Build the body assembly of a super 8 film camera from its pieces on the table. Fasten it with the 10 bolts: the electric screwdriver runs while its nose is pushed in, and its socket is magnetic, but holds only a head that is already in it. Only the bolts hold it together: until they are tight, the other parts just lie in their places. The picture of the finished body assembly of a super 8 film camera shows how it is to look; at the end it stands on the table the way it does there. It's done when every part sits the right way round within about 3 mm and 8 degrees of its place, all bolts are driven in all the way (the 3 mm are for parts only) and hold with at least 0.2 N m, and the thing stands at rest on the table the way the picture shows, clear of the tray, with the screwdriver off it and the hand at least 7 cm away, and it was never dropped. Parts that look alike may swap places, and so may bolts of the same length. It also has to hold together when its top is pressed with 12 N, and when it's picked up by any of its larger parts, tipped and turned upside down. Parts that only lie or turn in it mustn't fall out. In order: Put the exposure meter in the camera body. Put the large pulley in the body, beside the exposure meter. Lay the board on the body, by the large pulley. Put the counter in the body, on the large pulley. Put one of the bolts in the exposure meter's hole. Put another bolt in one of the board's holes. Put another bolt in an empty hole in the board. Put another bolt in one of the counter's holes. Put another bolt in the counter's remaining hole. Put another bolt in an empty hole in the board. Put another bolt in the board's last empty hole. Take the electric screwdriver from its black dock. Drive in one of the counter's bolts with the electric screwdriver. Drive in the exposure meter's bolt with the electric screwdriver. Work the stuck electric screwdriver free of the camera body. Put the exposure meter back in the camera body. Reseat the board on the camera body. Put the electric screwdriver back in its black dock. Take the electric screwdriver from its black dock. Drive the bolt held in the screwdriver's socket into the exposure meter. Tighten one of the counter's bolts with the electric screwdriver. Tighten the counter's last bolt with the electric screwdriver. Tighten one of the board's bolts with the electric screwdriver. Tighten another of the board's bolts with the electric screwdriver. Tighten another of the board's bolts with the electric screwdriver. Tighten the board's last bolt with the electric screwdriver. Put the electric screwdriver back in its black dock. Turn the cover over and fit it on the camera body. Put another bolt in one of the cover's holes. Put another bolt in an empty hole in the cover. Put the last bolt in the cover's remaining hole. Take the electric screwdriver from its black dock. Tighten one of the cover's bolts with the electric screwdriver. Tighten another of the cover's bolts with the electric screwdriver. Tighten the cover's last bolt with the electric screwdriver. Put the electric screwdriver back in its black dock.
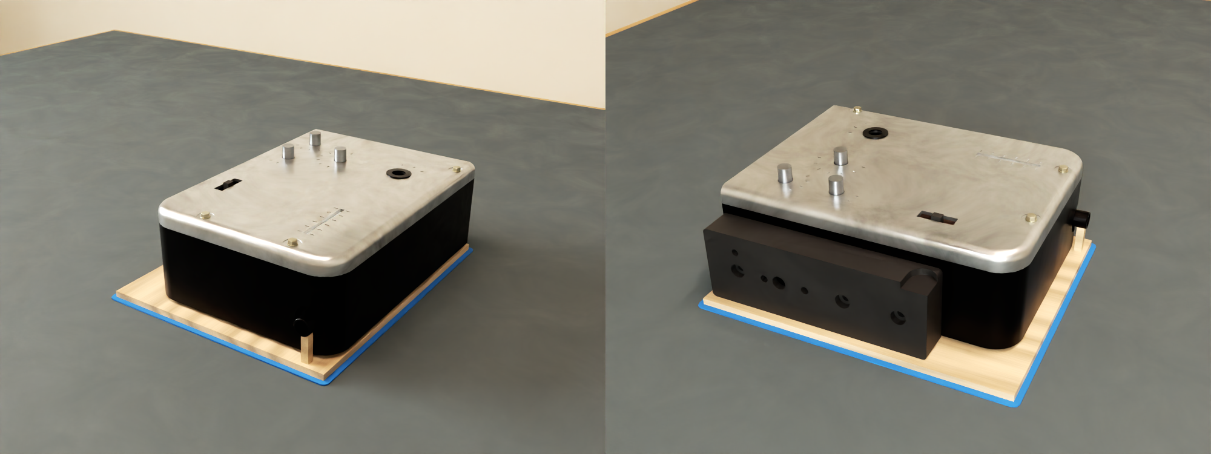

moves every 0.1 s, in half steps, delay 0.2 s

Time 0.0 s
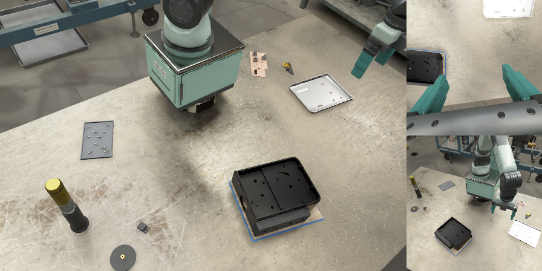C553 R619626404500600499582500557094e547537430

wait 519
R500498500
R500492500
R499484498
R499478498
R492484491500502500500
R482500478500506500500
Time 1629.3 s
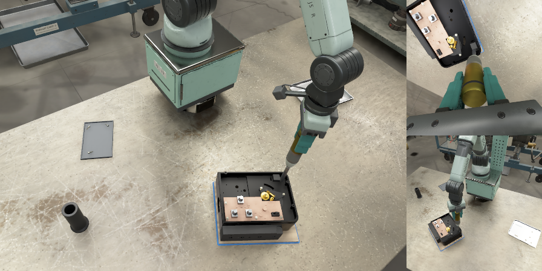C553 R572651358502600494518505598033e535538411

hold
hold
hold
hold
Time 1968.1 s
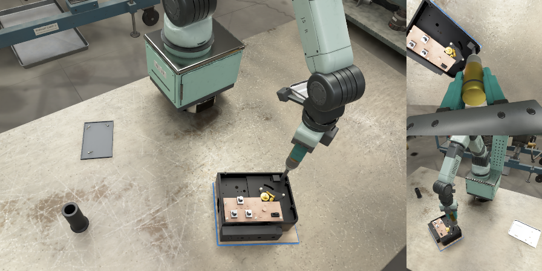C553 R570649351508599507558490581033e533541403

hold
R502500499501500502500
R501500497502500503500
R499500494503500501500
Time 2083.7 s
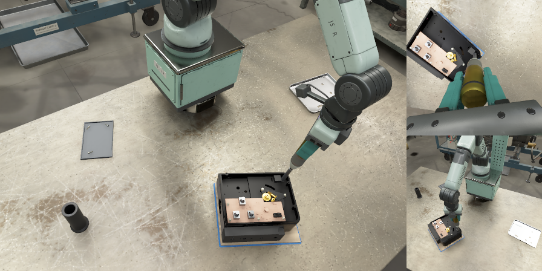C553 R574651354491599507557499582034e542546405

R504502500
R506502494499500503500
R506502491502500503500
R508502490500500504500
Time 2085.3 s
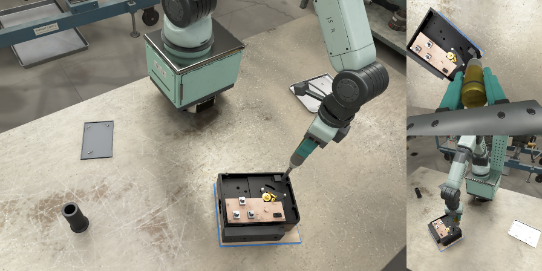C553 R574651354491599507557499582034e542545405

R506504491502498503500
R506502494
R504502500497500502500
R503502505493500500500
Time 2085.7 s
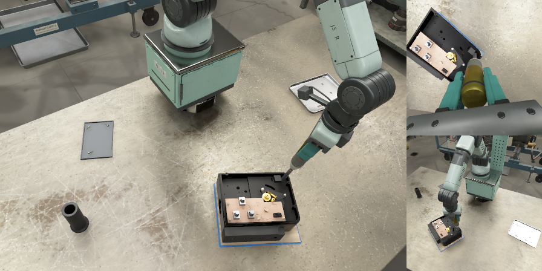C553 R575651353490599510557497582034e543547403

R501500509490500499500
R501500509490500499500
R503500508488500500500
R503502505
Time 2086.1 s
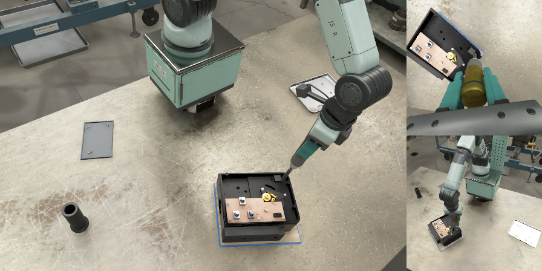C553 R574650355491599507557499582034e542545405

R504502500
R506502494498498501500
R506502491499498503500
R505502497497500502500
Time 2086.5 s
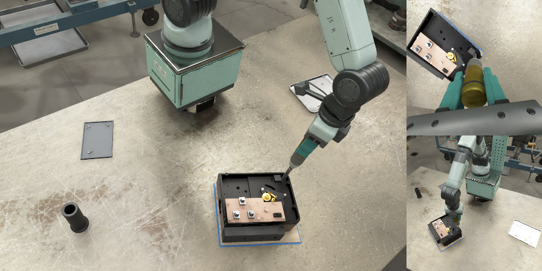C553 R574650355491599506557500582034e542544406

R504502500
R504502500
hold
hold
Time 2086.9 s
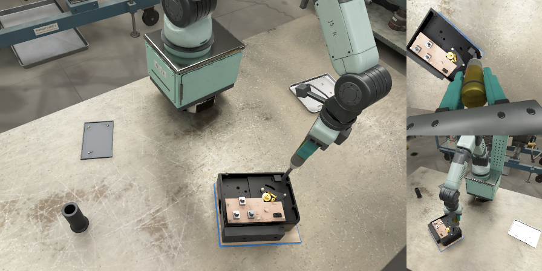C553 R574651354491599508557498582034e542545405

hold
hold
hold
hold
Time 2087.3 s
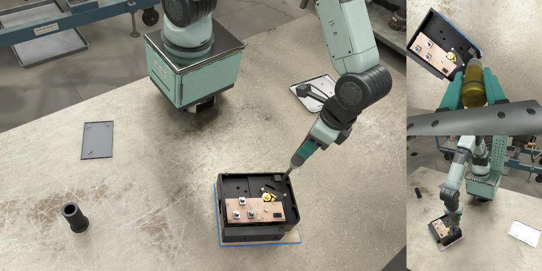C553 R574651354491599508557499582034e542545405

hold
R506500499497500502500
R506500494501500502500
R505502492502500503500
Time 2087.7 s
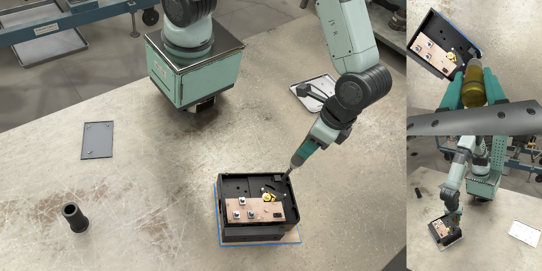C553 R574650354491599508557499582034e542545405

R507500493502498503500
R506500494502498503500
hold
R502500503496500500500
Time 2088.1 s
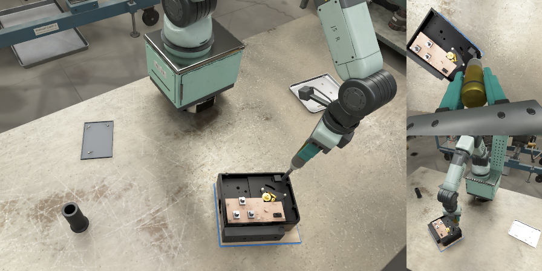C553 R575651353490599511556497582034e543547403

R501500509493502500500
R502500511490500499500
R501498509492500498500
R501500506493500500500
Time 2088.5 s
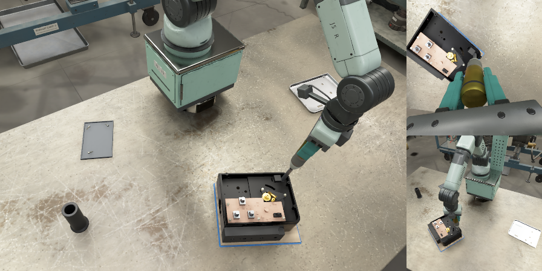C553 R575650354490599509557498582034e543546404

R504500502
R507500496499498503500e513506502
R506500491504500502500
R506502491504500502500
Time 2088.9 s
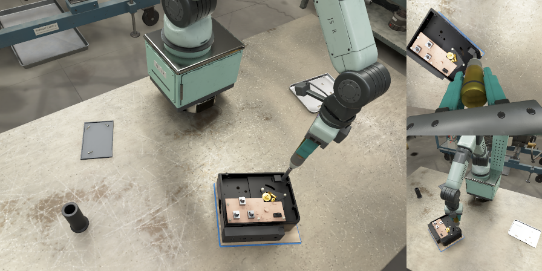C553 R574650354491599508557499582034e543545405

R507502493504500502500
R507502493502500503500
R506502499
R502500503496500500500
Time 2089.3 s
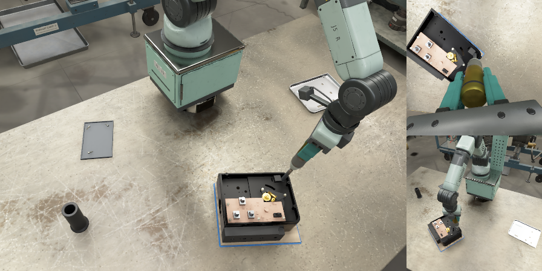C553 R575651353489599511557497582034e544547403

R499500510492498498500
R499500510492498498500
R501500509492500498500
R501500506493500500500
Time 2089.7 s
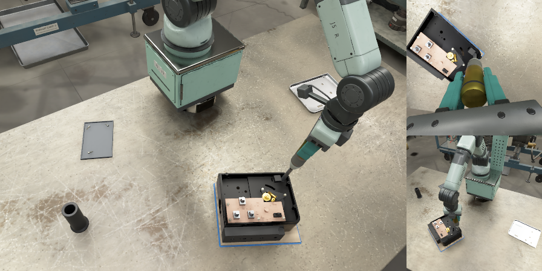C553 R574650354490599509557498582034e543546404

R504500502
R507502496499500503500
R507502493502500503500
R506502491504500502500
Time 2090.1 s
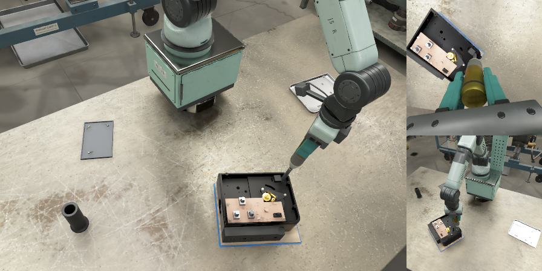C553 R574650354490599508557499582034e543546405

R506502491504500502500
R507502493
R506502499
R503502505494498499500
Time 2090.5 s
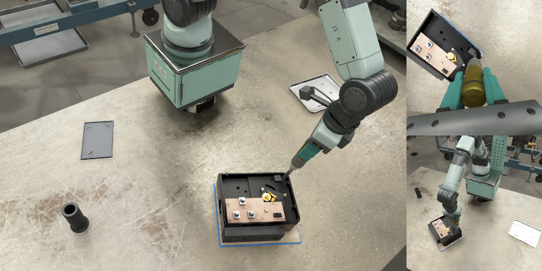C553 R575650353489599511557497582034e544548403

R501500509492498498500
R501500509492500498500
R501500509492500498500
R501500506492500498500
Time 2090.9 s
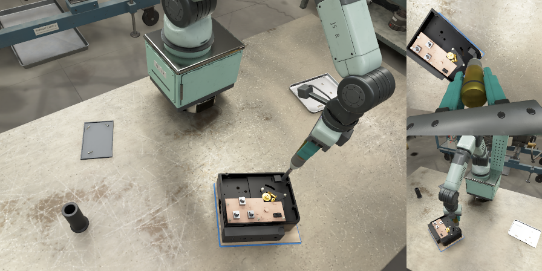C553 R574650354490599508557499582034e543546405

R504502502
R507502496498500501500
R508502490504500502500
R508502490504500502500
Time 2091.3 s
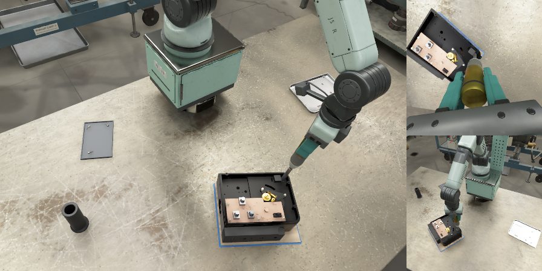C553 R574650354490599508557499582034e543545405

R506502491504500502500
R506502494
R503502498
R503502505494498499500
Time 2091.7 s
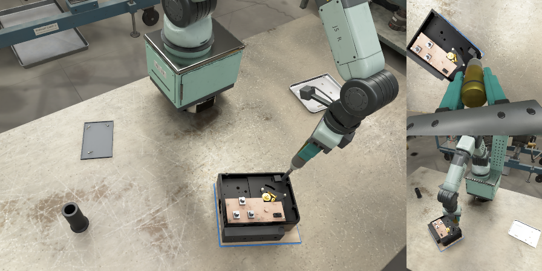C553 R575650353489599511557497582033e544548403

R501500509492498498500
R501500509492500498500
R501502509492500498500
R501502506492500498500
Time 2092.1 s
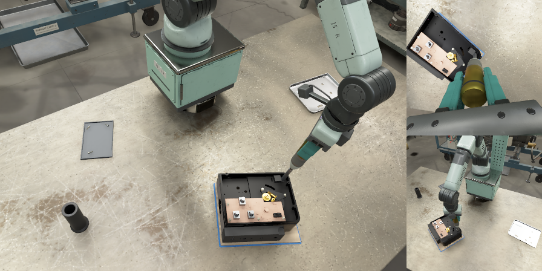C553 R575650354490599509557499582034e543546404

hold
R504502495500500500500
R506504491502500503500
R507504496501500502500
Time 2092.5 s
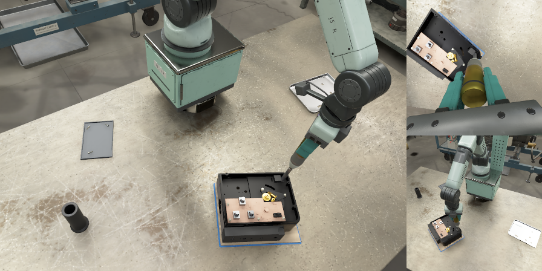C553 R574650355491599507557500582034e542545406

hold
hold
hold
hold
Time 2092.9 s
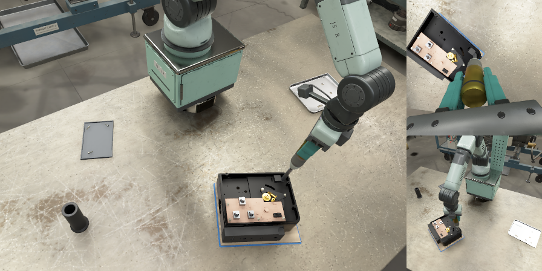C553 R575650354490599509557498582034e543546404

hold
R504504500
R504502500
hold
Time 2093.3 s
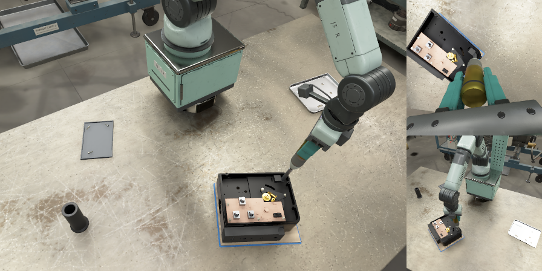C553 R575650354490599509557498582034e543546404

hold
hold
R504500500497498502500
R508500497499498503500
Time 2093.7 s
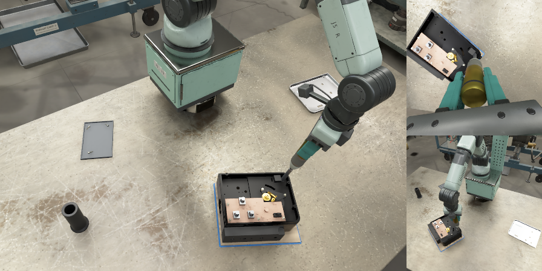C553 R575650354489599509557498582034e543546404

R507500493500500504500
R507502493502500503500
hold
R504500502496500500500
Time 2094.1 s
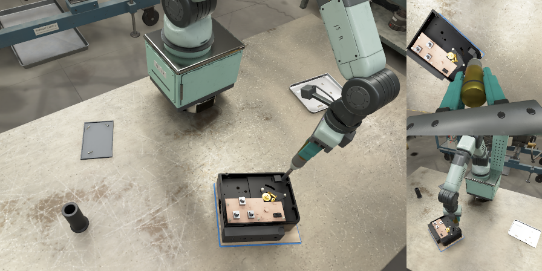C553 R575650353488599512557498582034e544548403

R501502509492500498500
R499500510491500496500
R500498507489500497500
R501500506
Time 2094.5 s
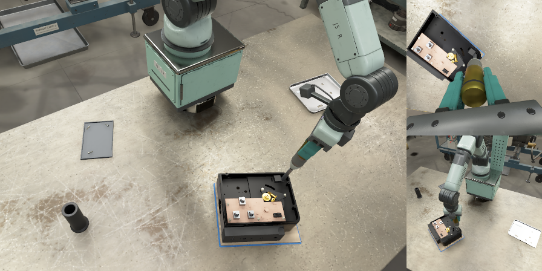C553 R575650354488599509557499582034e544547404

hold
R506500499496498500500
R507500493501498502500
R510502489502500503500
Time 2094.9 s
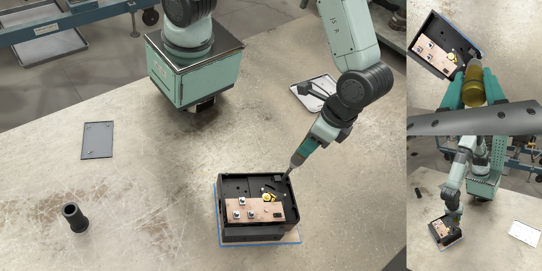C553 R574650355489599507557500582034e543545406

R508502490502500503500
R507502493502500503500
R507502496
R504502502496500500500
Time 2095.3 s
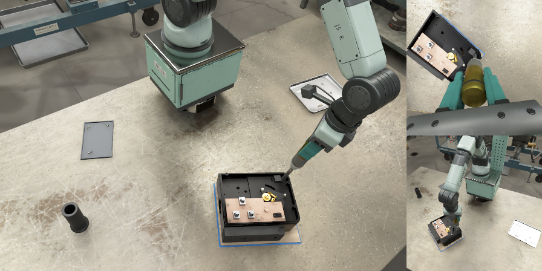C553 R575650353487599511557498582034e544548404

R501500506492500498500
R500500507491500496500
R500500507491500496500
R501500506491498496500
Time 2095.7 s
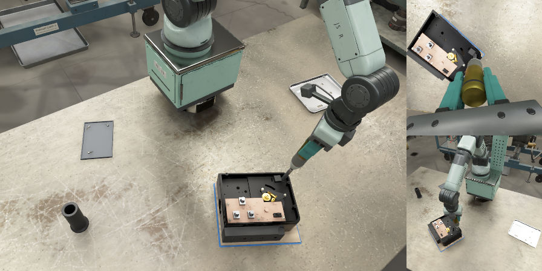C553 R575650354488599509557499582034e544547404

R502500503
R506502499496500500500
R507502493499500503500
R508502490502500503500
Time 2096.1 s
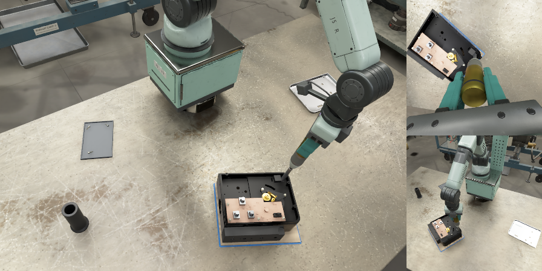C553 R574650355490599507556500583034e543545406

R509502492502500503500
R507504493502500503500
hold
R503502501494500499500
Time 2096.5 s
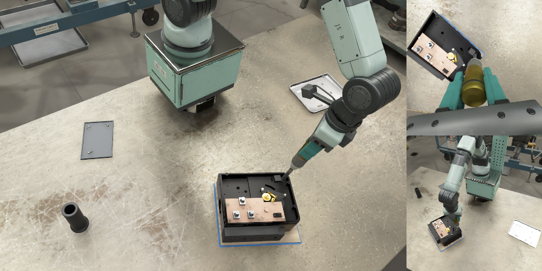C553 R575650353487599511557498582034e544548404

R501500506492500498500
R501500509491500496500
R500500507490500495500
R500500504
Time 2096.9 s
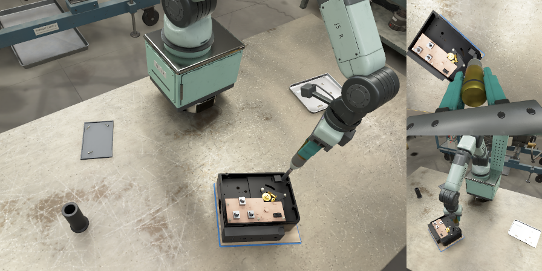C553 R575650354488599509557499582034e544547404

R504500502492498498500
R505502497496498500500
R509502492501500502500
R508502490501500502500
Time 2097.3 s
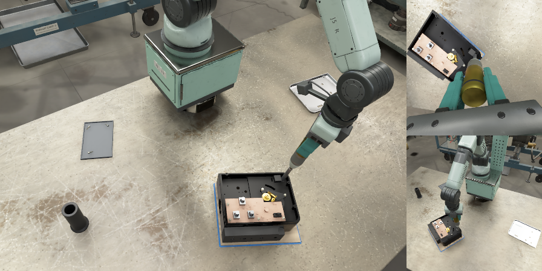C553 R574650355489599508557500583034e543545406

R508504490501500502500
R506504491501500502500
R506502494
R503502501494500499500
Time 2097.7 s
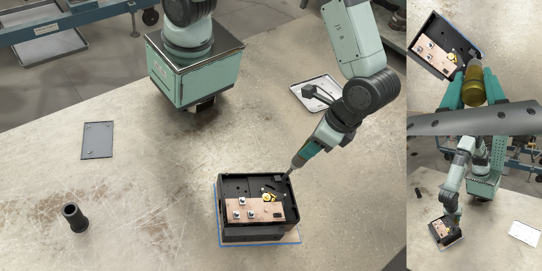C553 R575650353487598511557498582034e544548404

R501500506492500498500
R500500507490500495500
R500500507490500495500
R500500504491500496500
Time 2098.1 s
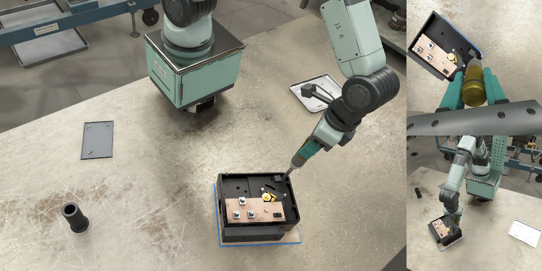C553 R575650354488599509557499582034e544547404

hold
R505502497497498499500
R507502493501498502500
R507502493
